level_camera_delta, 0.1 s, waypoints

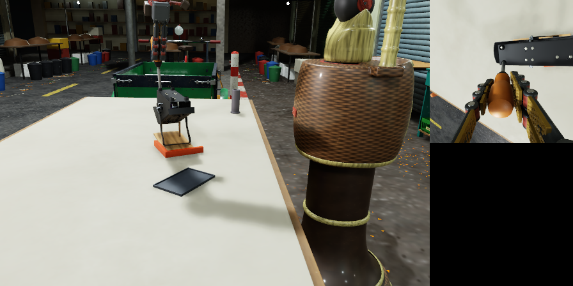R -194 83 1240, -13 91 38, 27 40 -87, 35. Base. Camera 400, 0 31 95, 100 -1 0

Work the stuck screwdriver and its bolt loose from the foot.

R507528499506499500483 B500500500
